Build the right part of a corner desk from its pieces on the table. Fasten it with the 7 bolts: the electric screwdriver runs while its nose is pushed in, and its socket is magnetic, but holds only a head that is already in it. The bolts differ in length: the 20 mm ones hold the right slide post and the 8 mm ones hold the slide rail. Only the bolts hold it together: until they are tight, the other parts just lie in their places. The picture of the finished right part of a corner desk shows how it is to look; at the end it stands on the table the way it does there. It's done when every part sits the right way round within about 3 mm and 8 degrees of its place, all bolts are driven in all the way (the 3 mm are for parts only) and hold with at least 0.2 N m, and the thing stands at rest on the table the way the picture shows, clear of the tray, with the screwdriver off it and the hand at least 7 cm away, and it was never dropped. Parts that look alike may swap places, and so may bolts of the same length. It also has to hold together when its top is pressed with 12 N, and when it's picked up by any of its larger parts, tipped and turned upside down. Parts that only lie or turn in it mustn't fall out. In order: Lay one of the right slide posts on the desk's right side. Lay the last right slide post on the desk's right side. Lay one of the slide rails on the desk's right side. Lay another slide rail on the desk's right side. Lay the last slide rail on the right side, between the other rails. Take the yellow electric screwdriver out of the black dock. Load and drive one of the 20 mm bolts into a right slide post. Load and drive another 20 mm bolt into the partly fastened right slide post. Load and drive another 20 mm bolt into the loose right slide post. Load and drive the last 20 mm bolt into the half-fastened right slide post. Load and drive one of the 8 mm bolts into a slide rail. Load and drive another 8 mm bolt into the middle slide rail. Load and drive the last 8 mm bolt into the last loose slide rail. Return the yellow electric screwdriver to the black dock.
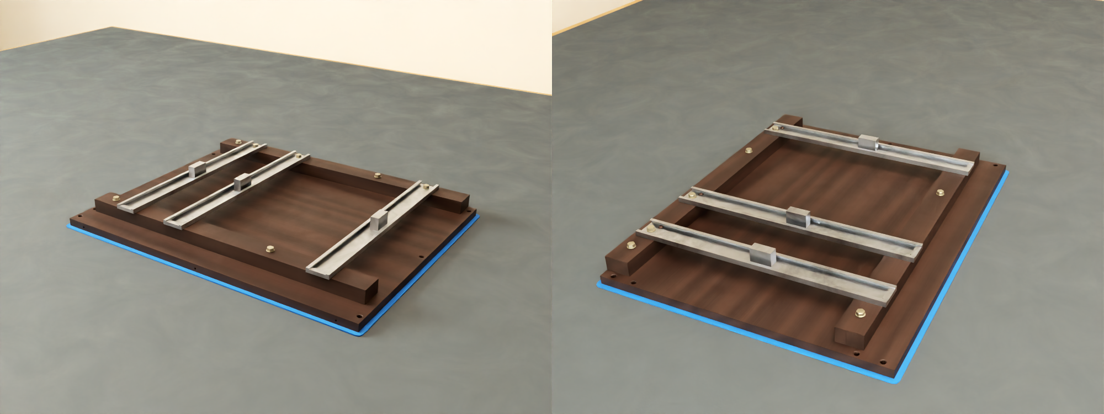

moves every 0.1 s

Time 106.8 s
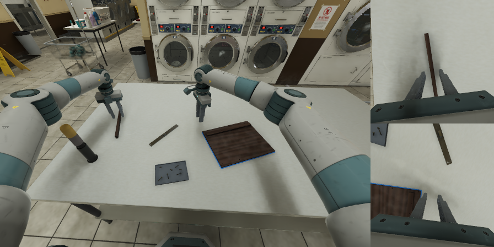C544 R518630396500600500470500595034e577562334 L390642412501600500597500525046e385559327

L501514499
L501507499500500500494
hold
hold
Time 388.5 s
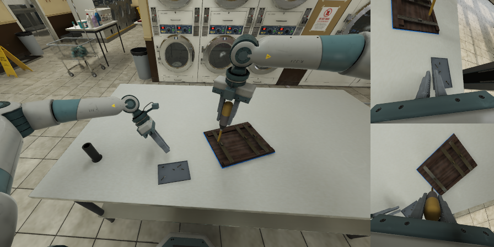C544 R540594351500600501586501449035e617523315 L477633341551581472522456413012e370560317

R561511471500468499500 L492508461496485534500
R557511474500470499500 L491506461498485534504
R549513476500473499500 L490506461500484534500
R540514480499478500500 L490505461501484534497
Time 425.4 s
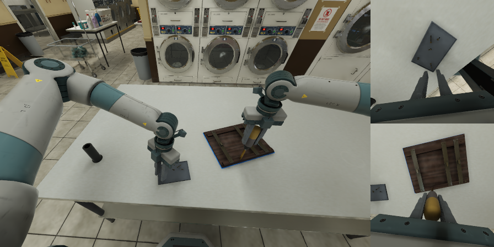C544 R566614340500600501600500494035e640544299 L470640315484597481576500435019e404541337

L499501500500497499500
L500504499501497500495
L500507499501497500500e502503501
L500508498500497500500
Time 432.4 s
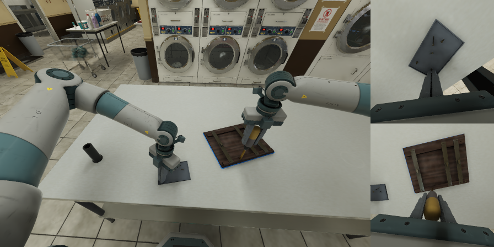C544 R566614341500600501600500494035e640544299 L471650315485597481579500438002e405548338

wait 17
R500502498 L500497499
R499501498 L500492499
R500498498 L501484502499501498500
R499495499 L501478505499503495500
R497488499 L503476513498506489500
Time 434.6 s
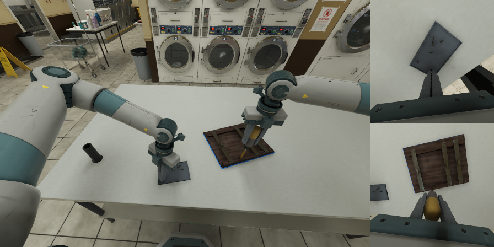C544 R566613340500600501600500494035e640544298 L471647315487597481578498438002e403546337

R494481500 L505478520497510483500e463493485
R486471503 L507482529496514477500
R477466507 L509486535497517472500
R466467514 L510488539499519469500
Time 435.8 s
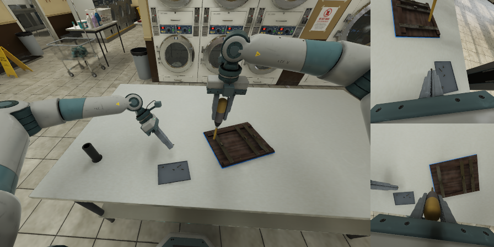C544 R529591355500600500600500495035e607529322 L481632349559576473509460409002e372564318

R440474523 L508486541515512467500
R440475521 L508487542516510467500
R440475521 L508487542517508467500
R440474521 L508487539517506469500
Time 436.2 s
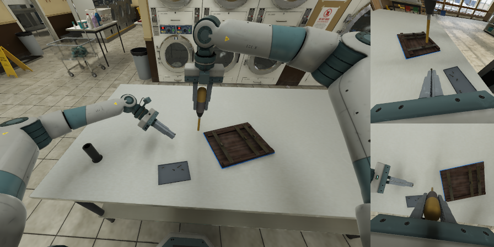C544 R510584363500600500600500495035e588524329 L483628363580554475486477404002e374578316

R441474520 L507487535516505472500
R445478519 L507488527513503478500
R450484518 L505491518510502485500
R462492515 L504494509506501491500
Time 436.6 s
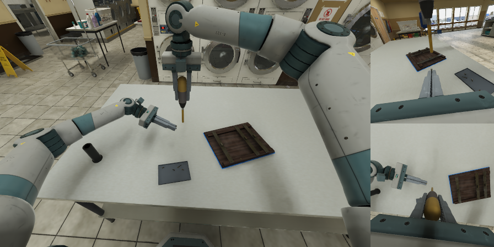C544 R492577370501600500600499495035e568521332 L485625373591535478478496403002e379589315

R473499511
R486504506
R495506502
R500505500
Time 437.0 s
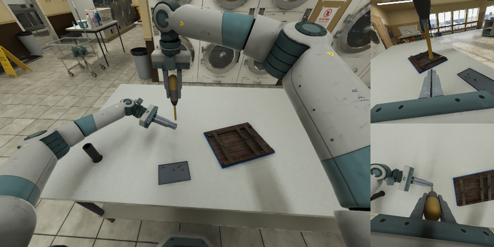C544 R485578373500600500600500495035e560521333 L486624374592532478477500403002e380590315

L501499499
hold
hold
hold
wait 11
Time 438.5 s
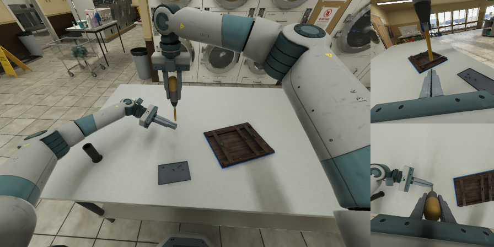C544 R485579373500600501600500495035e560522333 L485624374592532478477500403002e380590315

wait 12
R501501499
R501505500
R502511501
R502515502
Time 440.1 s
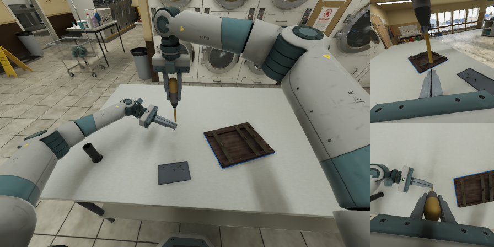C544 R485581373500600501600500495035e560523333 L485624374592532478477500403002e380590315

R502516501
R501514500
R501510500500500500500
R501506500 L501498499
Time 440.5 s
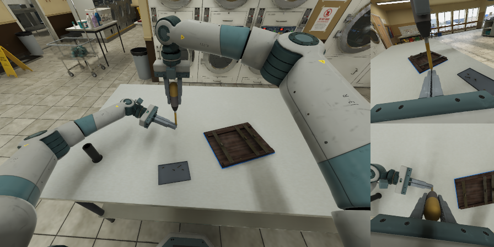C544 R485586374500600500600500495035e560526334 L485624374592532478477500403002e380590315

hold
R501500500
hold
hold
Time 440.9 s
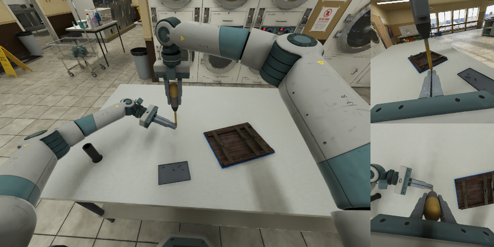C544 R485587374500600500600500495035e560526334 L485625374592532479477500403002e380590315

R502499497
hold
hold
R503498497
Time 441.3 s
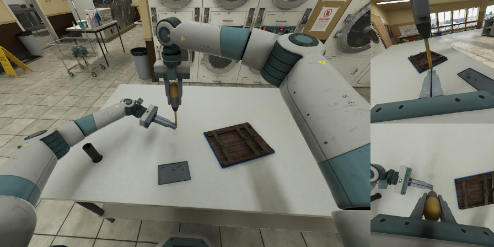C544 R485587374500600501600500494035e561526334 L485625374592532478477500403002e380590315

hold
R503498498
R502498498500502500500 L500499499
R501497499499505500500
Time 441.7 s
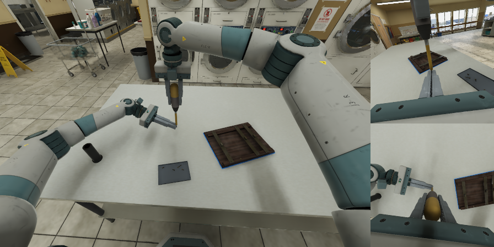C544 R486587374500600501600500494035e562527334 L486624374592532478477500403002e380590315

R501497499499515499500
R500497498499526499500
R500498498500537499500
R501498498500544500500
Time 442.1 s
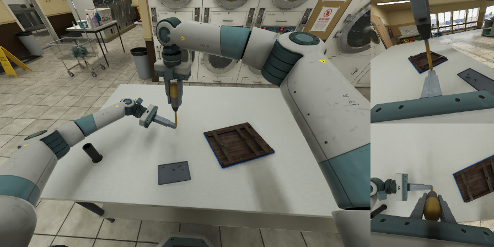C544 R485587374501600500594500466035e561526334 L485624374592532478477500403000e380590315

R501498498500548500500 L501499498500500500500
R501498499500549500500
R501498499500550500500
R500498499500550500500 L501498499
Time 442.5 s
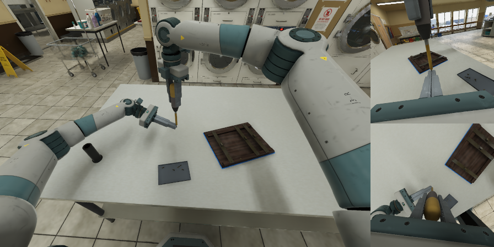C544 R485587374501600500563499422035e560524333 L485624374592532478477500403001e380590315

R500498499500550500500
R500498498500548500500
R500498498500541501500
R501499498500531501500
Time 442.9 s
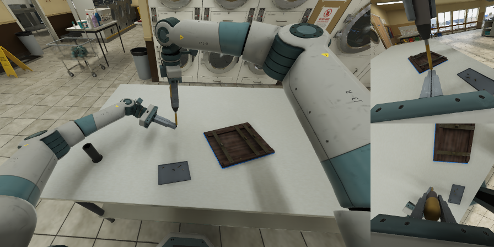C544 R485587374501600500517500402035e560522333 L485624374592532478477500403000e380590315

R501498498500519501500
hold
hold
hold
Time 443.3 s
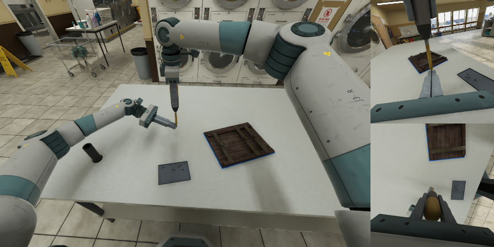C544 R485587374501600500505500400035e560521333 L485624374592532478477500403002e380590315

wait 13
R501499499
R501500499
hold
R501500499
hold
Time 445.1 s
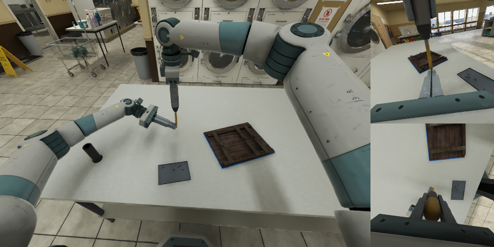C544 R485587374501600499505499400035e560521333 L485624374592532478477500403002e380590315

hold
hold
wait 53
L501498499500500500515
L501498499500500500508
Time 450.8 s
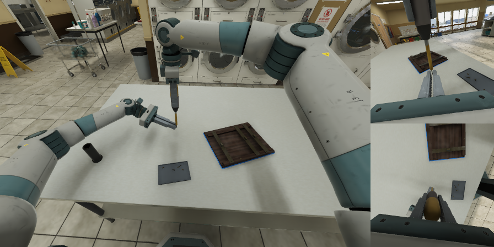C544 R485587374501600499505499400035e560522333 L485624374592532478477500403018e380590316

R501498499 L501499498
hold
hold
hold
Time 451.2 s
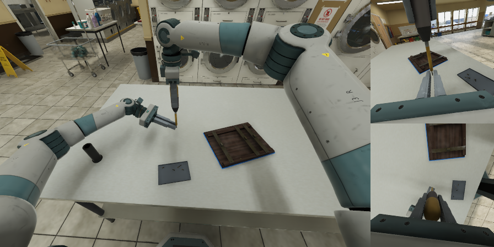C544 R485588374501600499505499400035e560522333 L485624374592532478477500403010e380590315

hold
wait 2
L498498499
R501497499 L496497499501500500500
R505495500500499500500 L492496499503501501500
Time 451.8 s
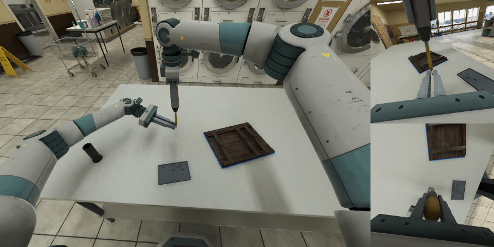C544 R485587374501600499505499400035e560522333 L485624374592532479477500403010e380590315

R511493501500497500500 L491496498507502501500
R523493503500492500500 L491498494513504503500
R536495505500487500500 L495502489520505505500
R550499509500482500500 L499505484527508507500e486489494
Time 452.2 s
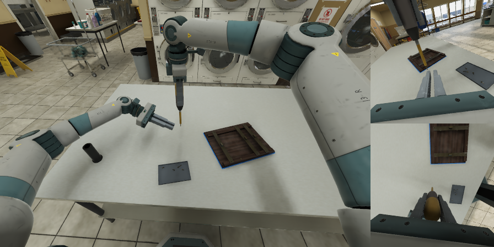C544 R493586376501600499515499401035e565521332 L482624372590538480473514405010e377588314

R561502511500478500500 L504507481532510508500
R568506513500476500500 L507508478534513509500
R570508513500474500500 L508509477534514509500
R570509513500474500500 L507508476534516510500
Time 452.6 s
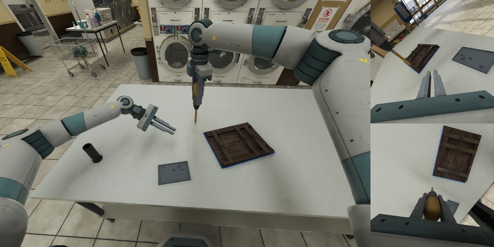C544 R513589380500600500540499408035e580524331 L484627366583553485458543420010e372585312

R570508514500474500500 L506507476533517511505
R568508513500474500500 L507507476532518511500
R567508512500474500500 L507508477531519512497
R567507512500474500500 L507508477531521512500e501486507
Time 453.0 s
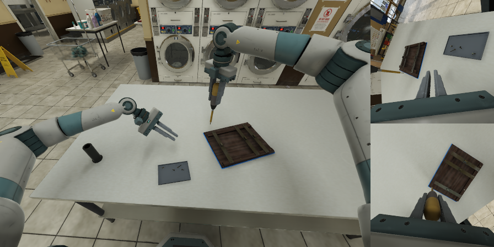C544 R534592385500600499565499424035e595528328 L486630359573567491439560449012e369581311

R567505513501474500500e535509486 L507508476530522513500
R567504514501474500500 L507507475529523513500
R566503514501474500500 L507506475527523514500
R566504514500474500500 L506506476526524515500
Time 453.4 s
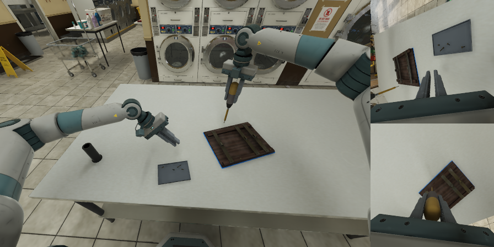C544 R555593390500600500584500445035e607531323 L488632351561579498421560486012e370576314

R567506514500474499500 L506505478525525516504
R567508514500474499500 L505506478523526516500
R567508512500474500500 L505507478522527516500
R565508511501475500500 L504507477521528517497
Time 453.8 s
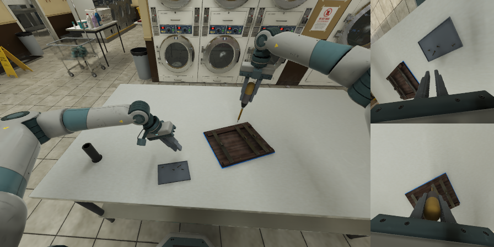C544 R576596395500600499596500471035e614534319 L489634345547588505414544524016e375572319

R560508509501476500500 L504507477520529518500
R550511507501480499500 L504507477518529519500
R539514505500485499500 L504507478517529519500e535485524
R524513503500491499500 L504508478515528518500
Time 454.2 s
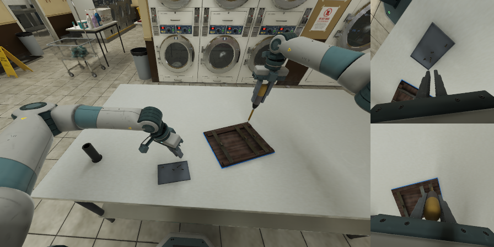C544 R592601398500600500600500492035e619538317 L490637338530595511421519558013e384569326

R512510502 L503510480512525516500
R504505500 L502513483509520513504
L500515487506515510500
L500515492504509506497
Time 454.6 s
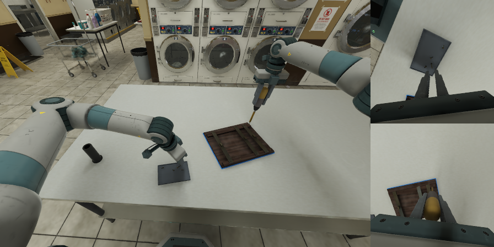C544 R594604398500600500600500494035e619539317 L491642333519597515434501575016e394568331

L499512496
hold
L499503499
hold
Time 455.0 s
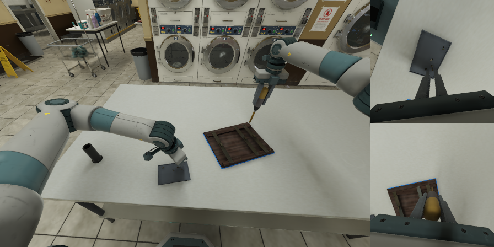C544 R594604398500600500600500494035e619539316 L491645332518597516436500577014e395569332

hold
hold
hold
hold
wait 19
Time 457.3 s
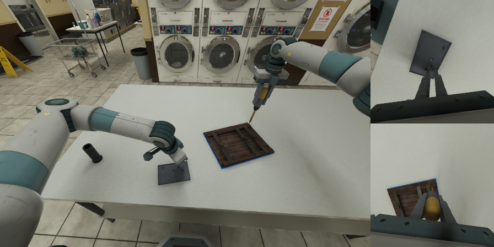C544 R594604398500600500600500494035e619539316 L491645332518597516436500577014e395569331

hold
hold
hold
hold
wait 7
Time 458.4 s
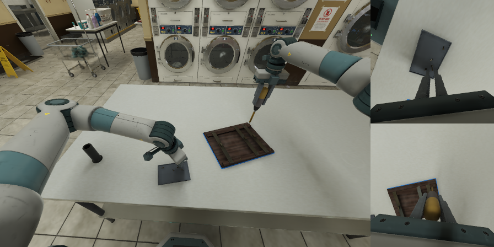C544 R594604398500600500600500494035e619539316 L491645332518597516436500577014e395569331

hold
hold
hold
hold
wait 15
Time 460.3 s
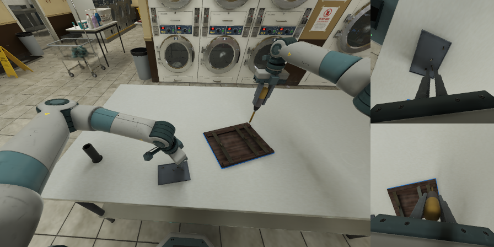C544 R594604398500600500600500494035e619539316 L491645332518597516436500577014e395569331

hold
hold
hold
hold
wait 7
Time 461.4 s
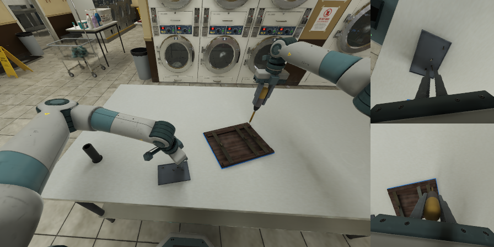C544 R594604398500600500600500494035e619539316 L491645332518597516436500577014e395569331

hold
hold
hold
hold
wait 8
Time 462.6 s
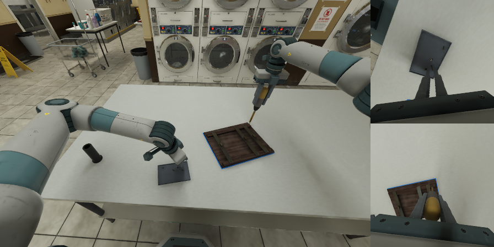C544 R594604398500600500600500494035e619539316 L491645332518597516436500577014e395569331

hold
hold
hold
hold
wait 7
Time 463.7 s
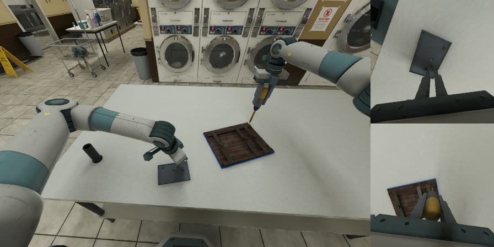C544 R594604398500600500600500494035e619539316 L491645332518597516436500577014e395569331

hold
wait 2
R499498499
R499499501
R499501502
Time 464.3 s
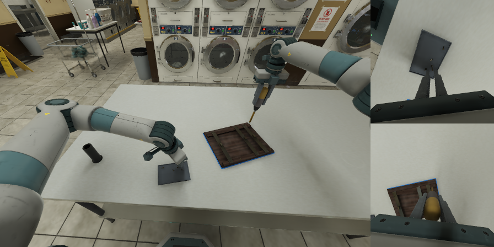C544 R594604398500600500600500494035e619540317 L491645332518597516436500577014e395569332

R500503502
R500504502
R500505500
R500504500
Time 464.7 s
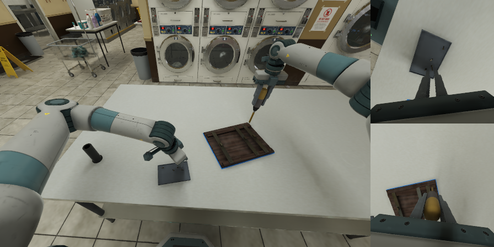C544 R594606399500600500600500494035e618541317 L491645332518597516436500577014e395569331

R499503499
R499502499
R499502499
hold
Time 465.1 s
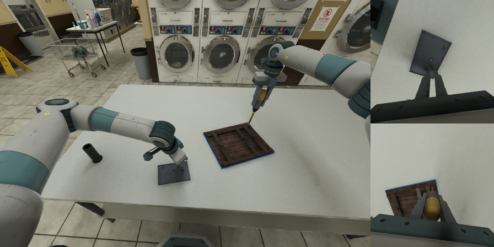C544 R594608400500600500600500494035e618541317 L491645332518597516436500577014e395569331

R499500499
hold
hold
hold
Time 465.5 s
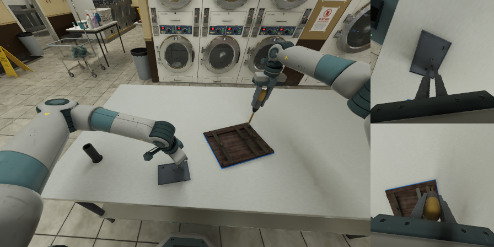C544 R594608400501600500600499494035e618542318 L491645333518597516436500577014e395569332

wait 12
R500499499
R500498499
R499497499
R498497498
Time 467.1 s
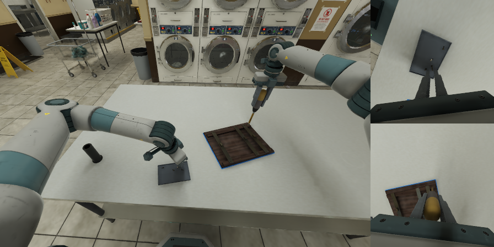C544 R594608400500600500600500494035e618542318 L491645333518597516436500577014e395569332

hold
hold
R498499498
hold
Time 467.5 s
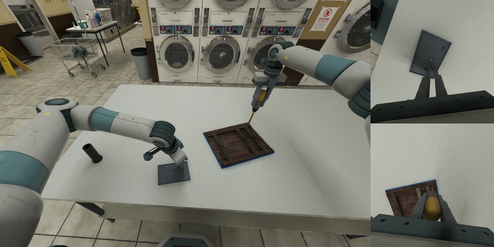C544 R594608399500600500600499494035e618541317 L491645332518597516436500577014e395569332

R498500499
hold
R499498499
hold
hold
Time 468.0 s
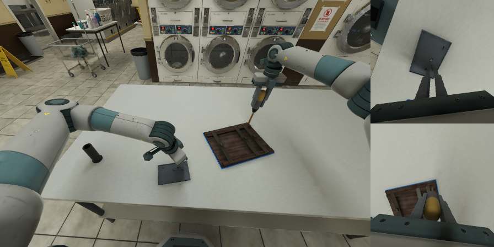C544 R594609399501600500600499494035e618542317 L491645332518597516436500577014e395569332

hold
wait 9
R499499498
R499501498
R499503498
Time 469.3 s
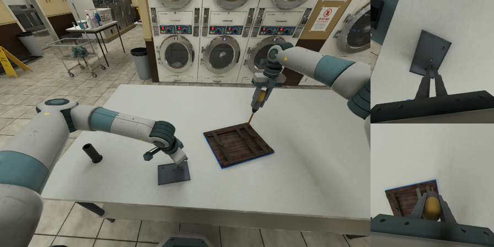C544 R594609399501600500600499494035e618542317 L491645332518597516436500577014e395569332

hold
R499502499
R499501499
R499501499
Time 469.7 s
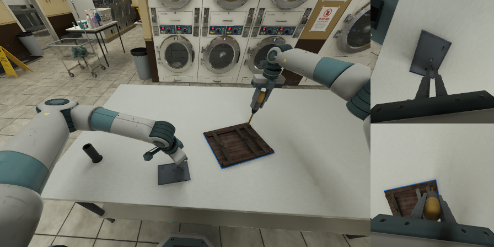C544 R594611399501600500600499494035e618543317 L491645332518597516436500577014e395569331

R499501499
R499501498
hold
hold
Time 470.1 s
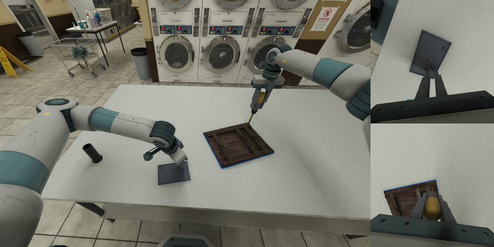C544 R594612399501600500600499494035e619543318 L491645333518597516436500577014e395569332

hold
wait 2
R499499499e497508502
R499501499
R499502499
